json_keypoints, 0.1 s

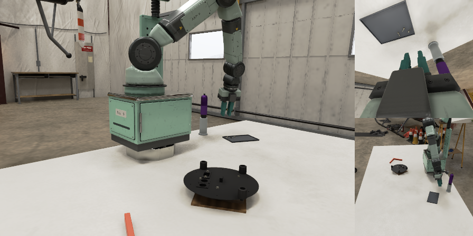R 34 418 885, -25 13 -96, -48 -88 0, 22. Camera 806 -572 1091, -74 65 -19, 66 75 2
{"arm": {"points": [63.5, 402.2, 1000.3, 44.2, 436.5, 885.0, 24.0, 399.6, 885.1]}}

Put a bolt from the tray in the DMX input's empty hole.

{"arm": {"points": [77.9, 391.5, 984.9, 52.2, 435.5, 874.2, 27.9, 401.2, 874.2]}}
